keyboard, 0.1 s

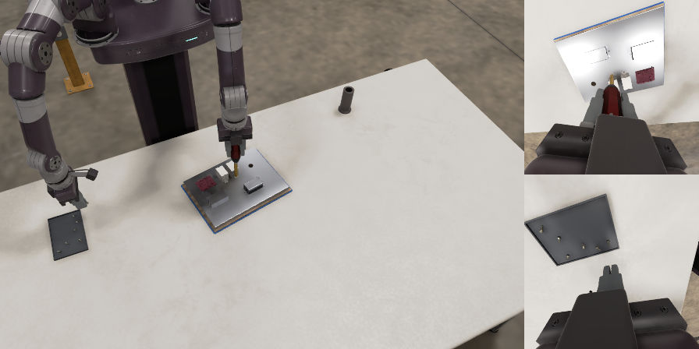R -516 1128 752, 10 99 6, -30 -3 95, 2. L -64 1040 887, -1 100 2, -99 -1 -14, 30. Base. Camera 1193, 1 79 61, 100 -2 0

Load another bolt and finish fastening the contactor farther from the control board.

R> d13 w10 i1 l2 x2 L> x30
